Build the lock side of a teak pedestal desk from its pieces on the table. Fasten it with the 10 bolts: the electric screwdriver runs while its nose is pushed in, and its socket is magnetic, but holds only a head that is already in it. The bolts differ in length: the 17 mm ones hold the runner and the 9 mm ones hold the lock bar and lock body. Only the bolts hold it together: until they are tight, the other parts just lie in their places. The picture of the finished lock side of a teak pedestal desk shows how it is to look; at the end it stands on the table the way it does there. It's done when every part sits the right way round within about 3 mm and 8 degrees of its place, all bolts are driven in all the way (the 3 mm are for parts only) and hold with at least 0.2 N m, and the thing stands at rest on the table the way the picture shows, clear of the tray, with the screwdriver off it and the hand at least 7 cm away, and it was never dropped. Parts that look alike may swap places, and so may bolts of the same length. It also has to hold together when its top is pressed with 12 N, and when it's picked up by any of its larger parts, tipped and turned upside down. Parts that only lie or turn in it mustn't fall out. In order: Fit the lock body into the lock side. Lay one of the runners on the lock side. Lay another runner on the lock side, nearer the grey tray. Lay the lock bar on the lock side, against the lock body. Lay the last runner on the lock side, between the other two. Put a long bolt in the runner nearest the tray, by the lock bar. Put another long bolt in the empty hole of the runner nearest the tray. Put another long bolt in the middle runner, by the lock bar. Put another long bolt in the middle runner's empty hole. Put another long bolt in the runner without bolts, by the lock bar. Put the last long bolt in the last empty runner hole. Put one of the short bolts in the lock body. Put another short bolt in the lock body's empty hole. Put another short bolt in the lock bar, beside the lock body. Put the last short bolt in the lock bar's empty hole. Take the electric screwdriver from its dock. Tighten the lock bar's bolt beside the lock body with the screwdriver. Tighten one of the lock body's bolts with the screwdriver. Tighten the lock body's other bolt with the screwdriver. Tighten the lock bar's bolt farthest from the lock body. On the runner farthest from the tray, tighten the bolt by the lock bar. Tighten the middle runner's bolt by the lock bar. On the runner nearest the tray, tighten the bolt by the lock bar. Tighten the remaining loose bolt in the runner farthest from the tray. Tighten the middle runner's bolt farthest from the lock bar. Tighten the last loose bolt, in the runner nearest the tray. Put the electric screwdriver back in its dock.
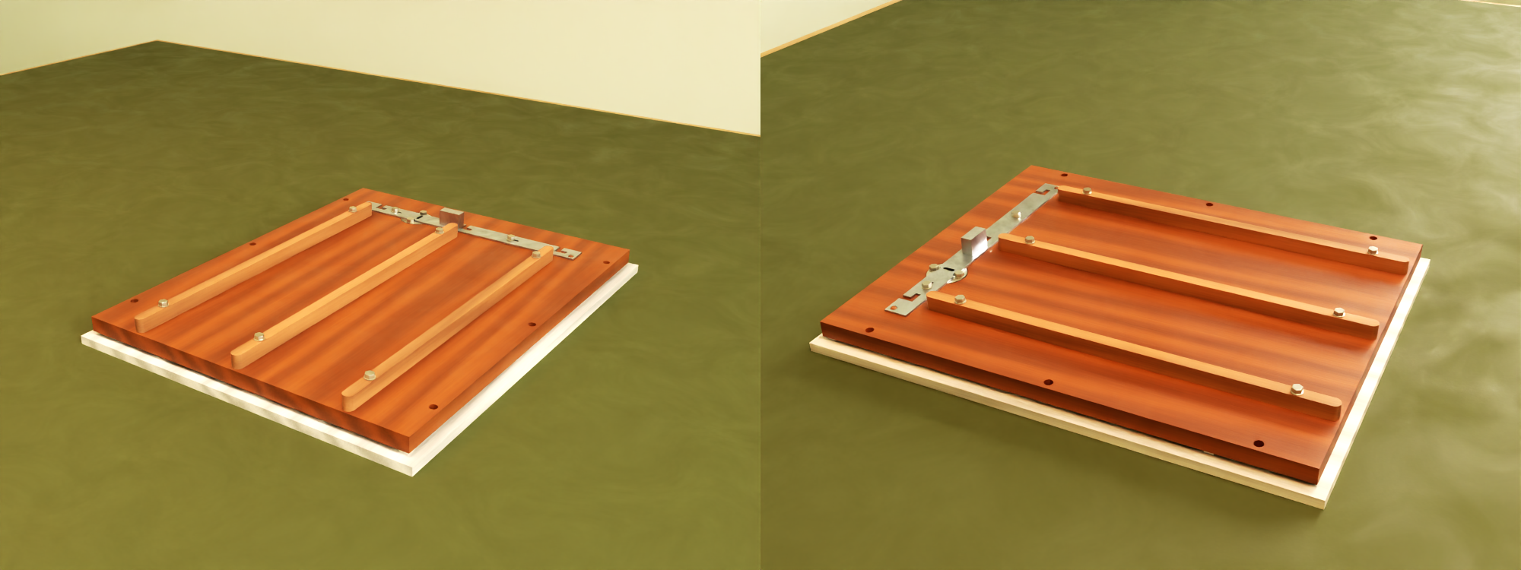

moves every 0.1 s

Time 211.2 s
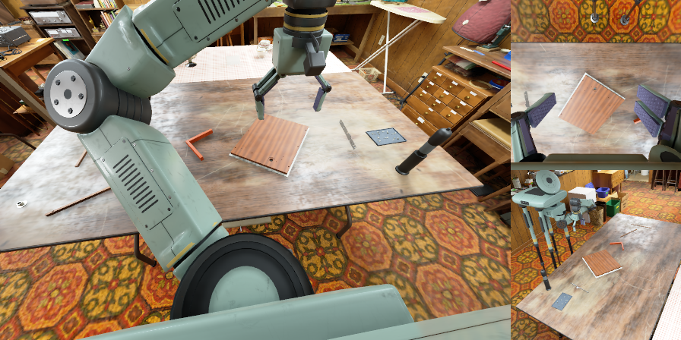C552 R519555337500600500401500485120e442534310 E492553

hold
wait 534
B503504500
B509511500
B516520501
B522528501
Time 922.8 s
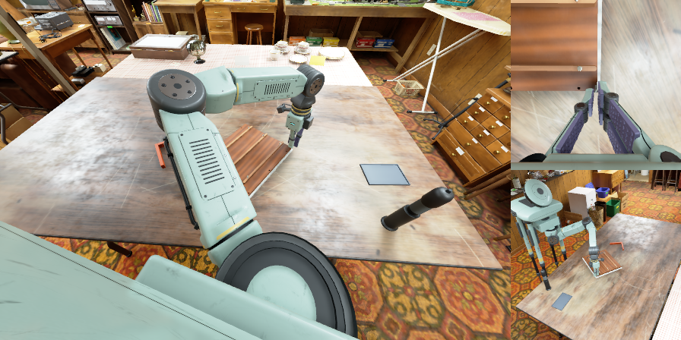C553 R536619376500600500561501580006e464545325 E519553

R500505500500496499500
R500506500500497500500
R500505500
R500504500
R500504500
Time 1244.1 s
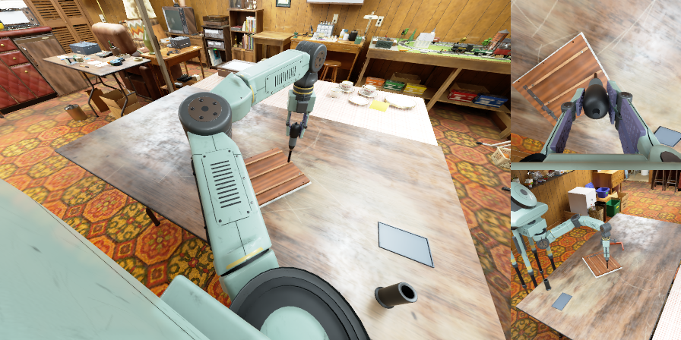C547 R537592392500600500600500495036e476545326 E528547

hold
hold
hold
hold
hold
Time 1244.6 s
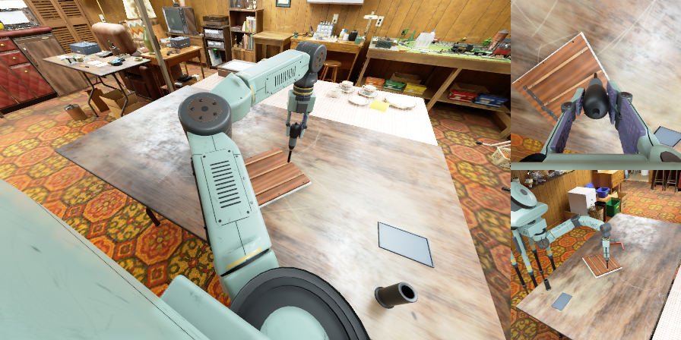C547 R537593392500600500600500495036e476545326 E528547

R500505500
hold
hold
hold
hold
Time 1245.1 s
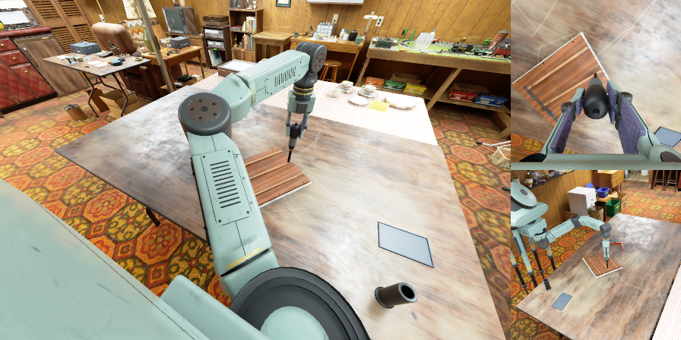C547 R537593391500600500600500495036e476545326 E528547

hold
R500505501
hold
hold
hold
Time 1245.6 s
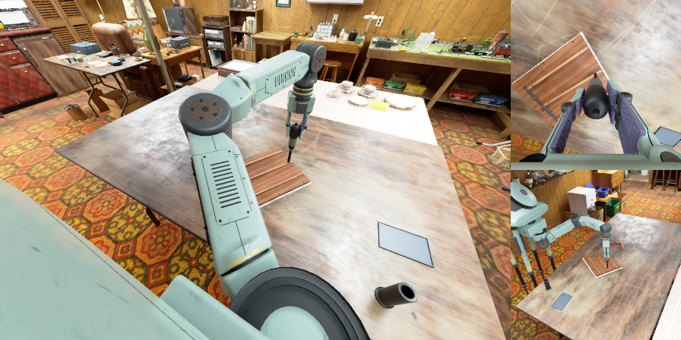C547 R537593392500600499600500495036e476545326 E528547

hold
R500505500
hold
hold
hold
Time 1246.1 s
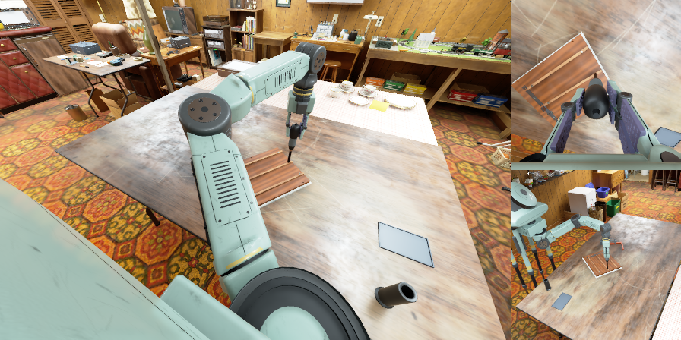C547 R537593392500600500600500495036e476545326 E528547

hold
hold
hold
R500505500
hold
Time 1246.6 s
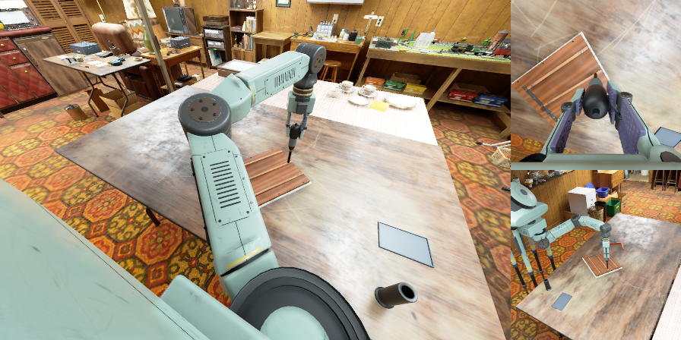C547 R537593391500600500600500495036e476545326 E528547

hold
hold
hold
hold
R500505500
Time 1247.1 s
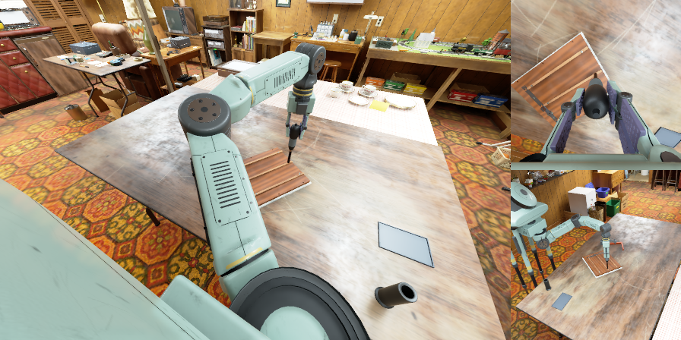C547 R536593391500600500600500495036e476545326 E528547

hold
hold
hold
hold
R500505501
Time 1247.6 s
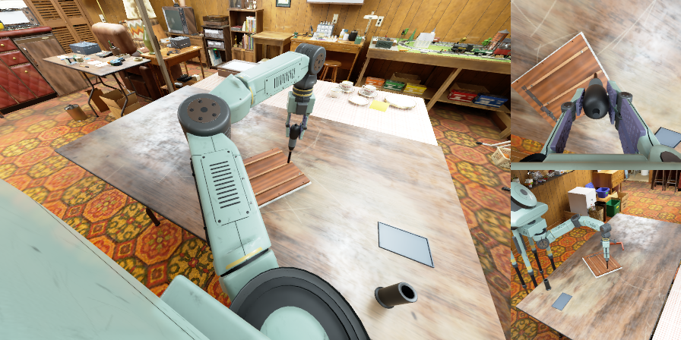C547 R536594391500600500600500495036e476545326 E528547

hold
hold
hold
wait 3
R500505500
hold
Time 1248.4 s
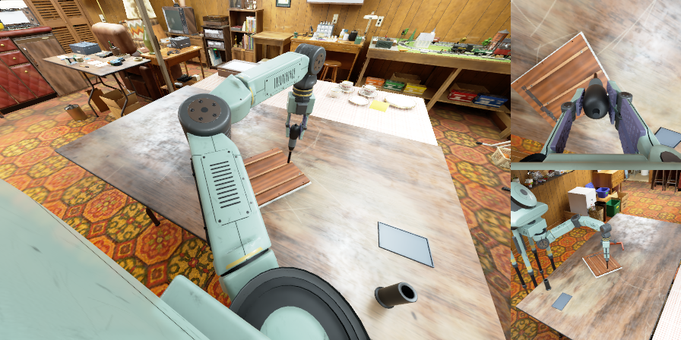C547 R536594392500600500600500495036e476546326 E528547

hold
hold
hold
hold
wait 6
Re501490496
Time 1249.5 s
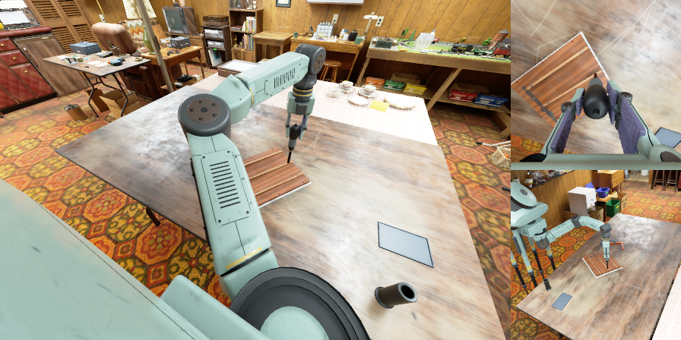C547 R536594392500600500600500495036e476546326 E528547

hold
hold
R500501501
R500493501
R501491500
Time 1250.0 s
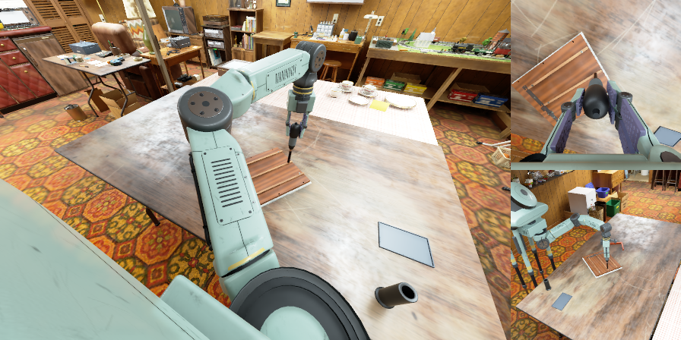C547 R536593392500600499600500495036e476542325 E528547

hold
hold
hold
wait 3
R500498500
R500495499
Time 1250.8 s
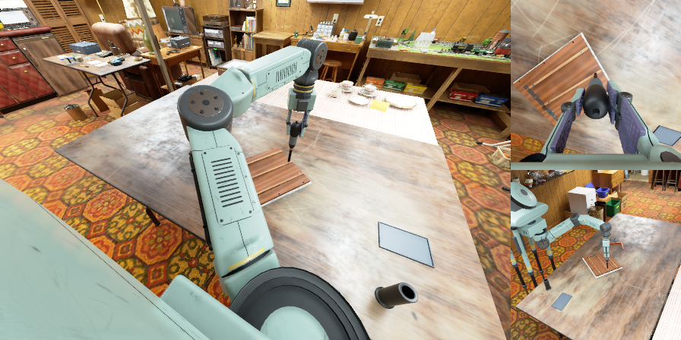C547 R537591391500600500600500495036e477541324 E528547

R502492496
R508492485
R514493473
R518496462e489501496
R517498459
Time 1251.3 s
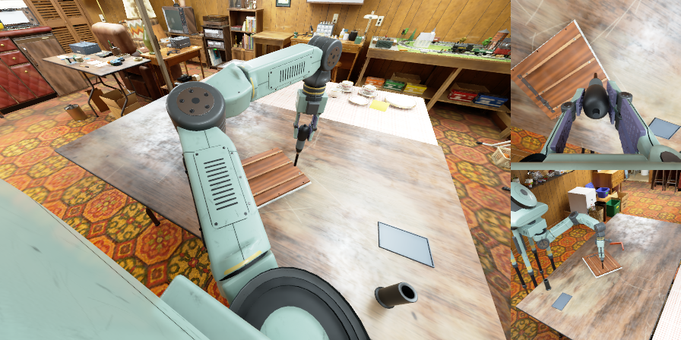C547 R543588379500600500600500495036e474539322 E528547

R513500466
R508500477e495500498
R504500489
R501500497
hold
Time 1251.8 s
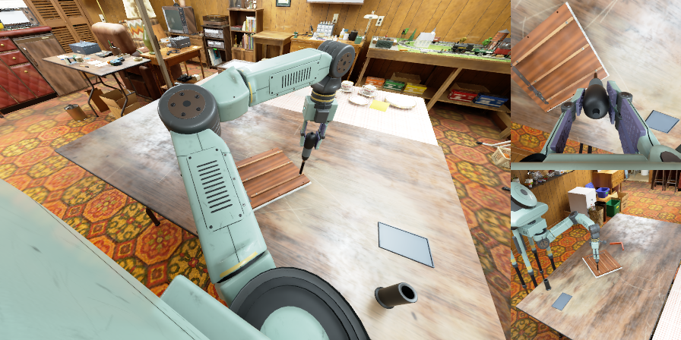C547 R546589371500600500600500495036e471540321 E528547

hold
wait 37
R501500501
R501501503
R501502505
R500503506
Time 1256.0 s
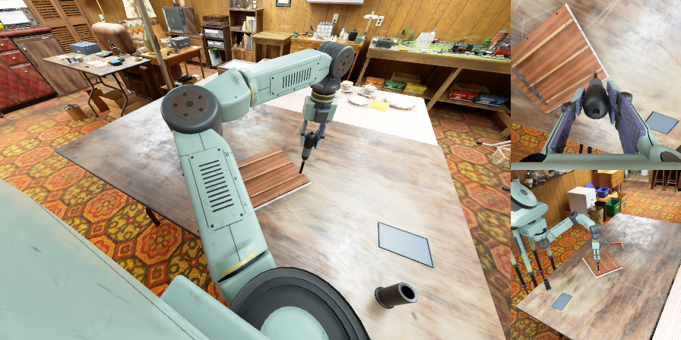C547 R546590372500600500600500495036e472540322 E528547

R500502504
hold
R500499500
R500499500
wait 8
R500499501
hold
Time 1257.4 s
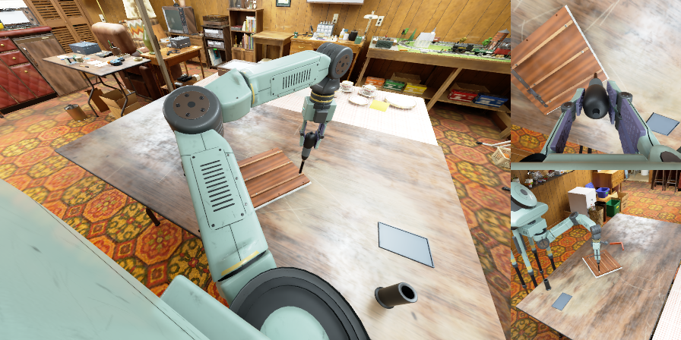C547 R546590373500600500600500495036e472541322 E528547

hold
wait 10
R500501500
hold
R500502500
hold
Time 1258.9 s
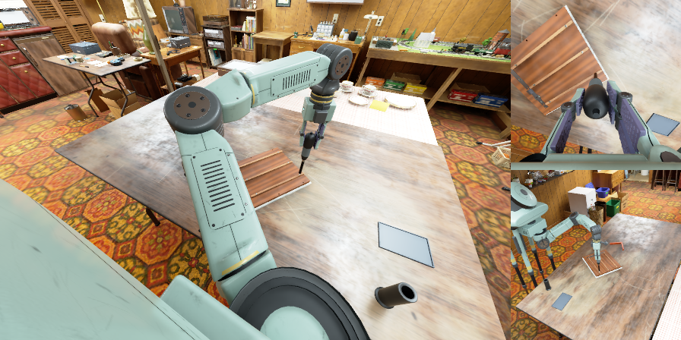C547 R546591374500600500600500495036e473541323 E528547

hold
hold
R500501499
hold
hold
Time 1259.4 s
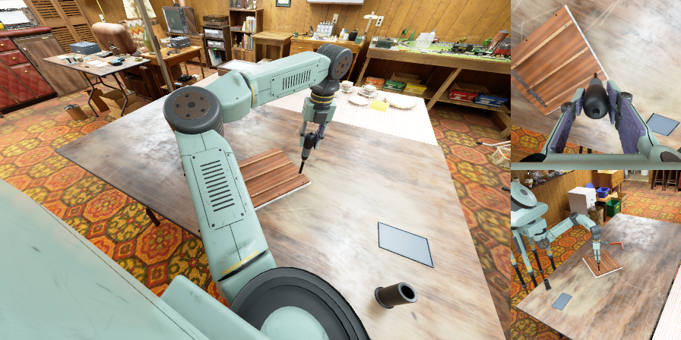C547 R546591373500600500600500495036e472541323 E528547

hold
hold
hold
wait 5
R501502499
hold
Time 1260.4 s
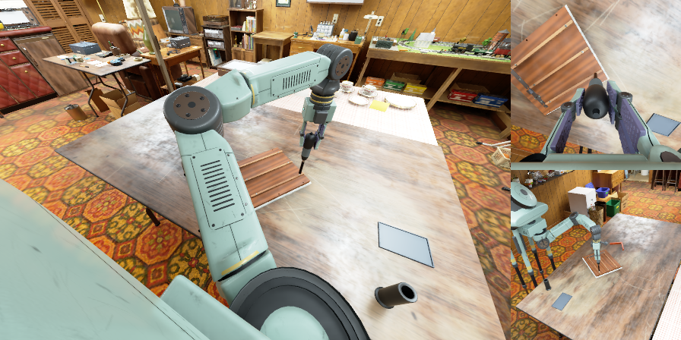C547 R546591373500600500600500495036e472541323 E528547

R501503500
hold
R500503500
R500503500
R500503500
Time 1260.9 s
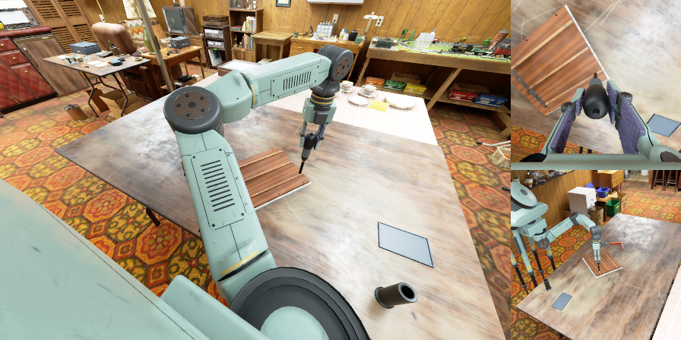C547 R546591373500600500600500495036e473541323 E528547

R500504500
hold
hold
R500503500
hold
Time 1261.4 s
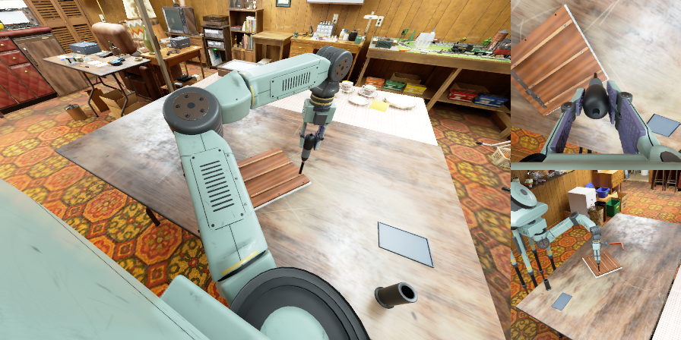C547 R546592373500600500600500495036e472541323 E528547

R500504500
hold
hold
hold
hold
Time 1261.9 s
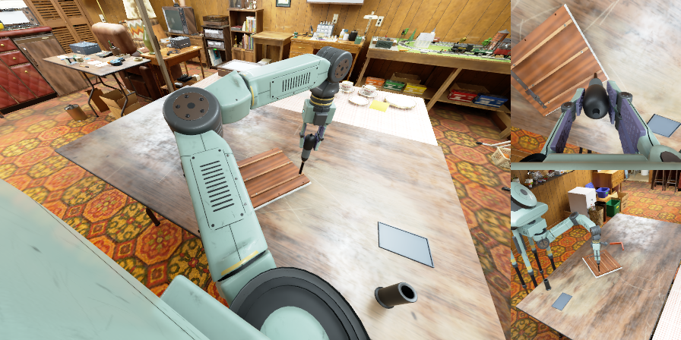C547 R546592373500600500600500495036e472541323 E528547

R500504501
hold
hold
hold
R500504500
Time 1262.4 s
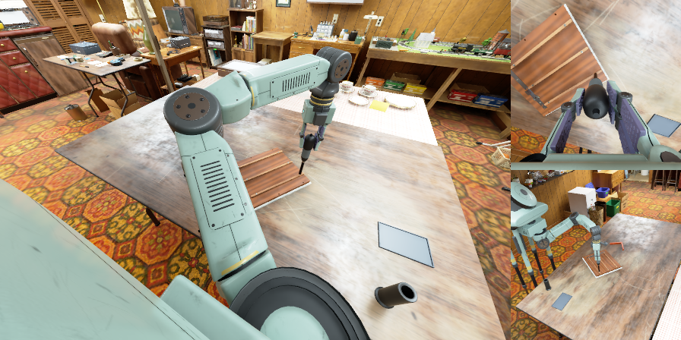C547 R546592373500600500600500495036e472542323 E528547

hold
hold
hold
hold
hold
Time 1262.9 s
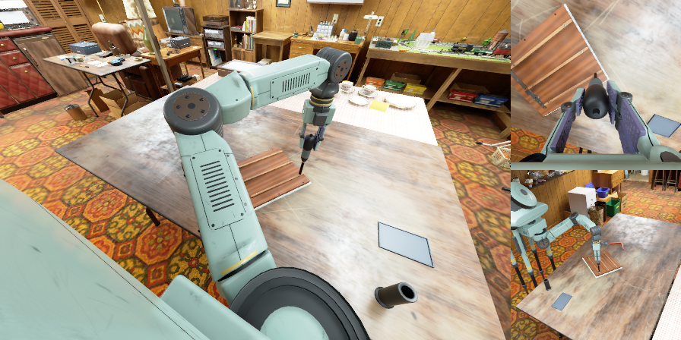C547 R546592373500600500600500495036e472542323 E528547

R500504500
hold
hold
hold
R500504500
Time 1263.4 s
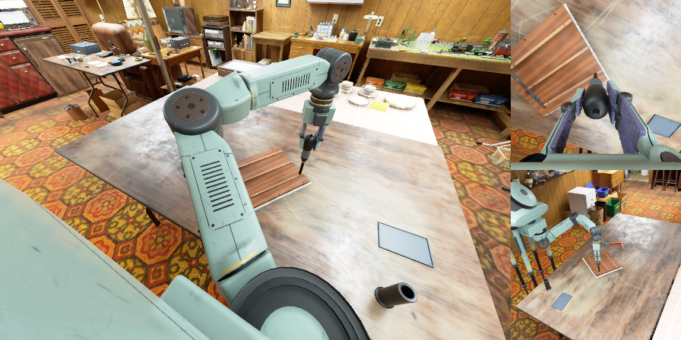C547 R546593373500600500600500495036e472542323 E528547

hold
hold
hold
R500504500
hold
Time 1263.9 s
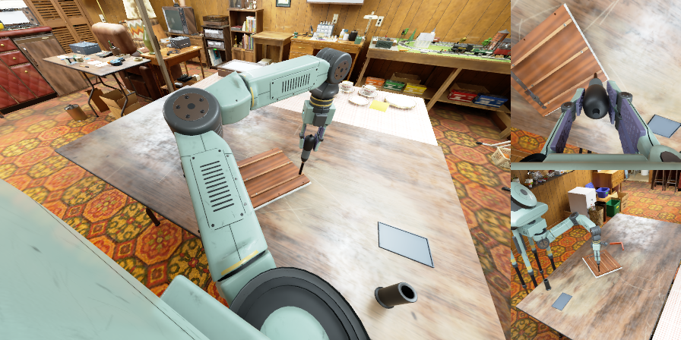C547 R546593373500600500600500495036e472542323 E528547

hold
hold
R500504500
hold
hold
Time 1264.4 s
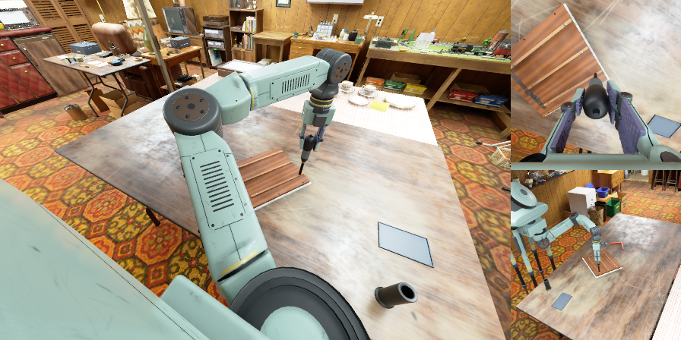C547 R546593373500600500600500495036e472542323 E528547

R500504501
hold
R500504500
hold
R500504500
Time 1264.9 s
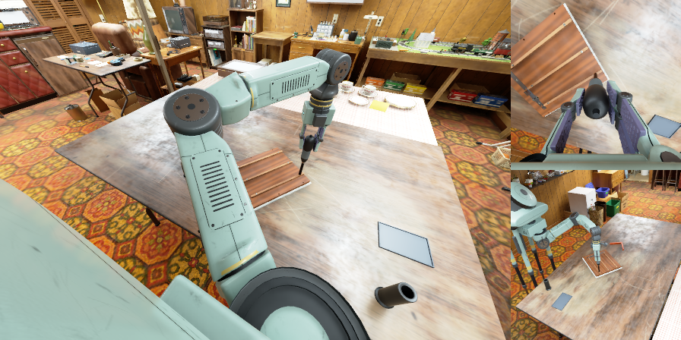C547 R546593373500600500600500495036e472542323 E528547

hold
hold
hold
hold
R500504500
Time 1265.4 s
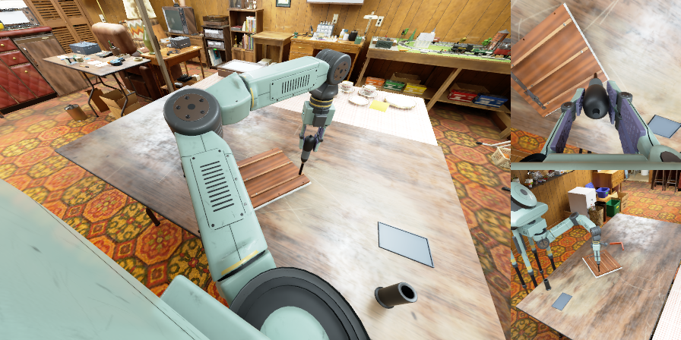C547 R546593373500600500600500495036e472542323 E528547

hold
hold
R500504500
hold
hold
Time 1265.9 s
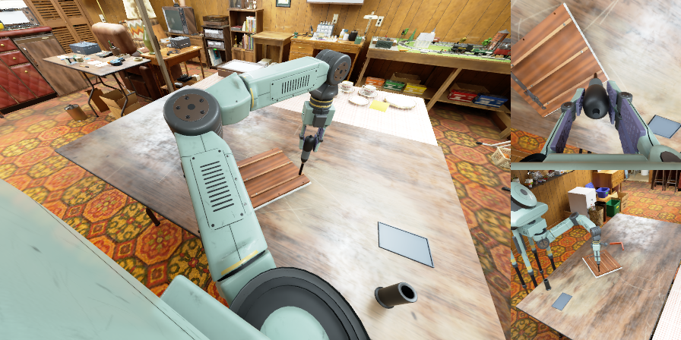C547 R546594373500600500600500495036e472542323 E528547

R500504500
hold
hold
R500504500
hold
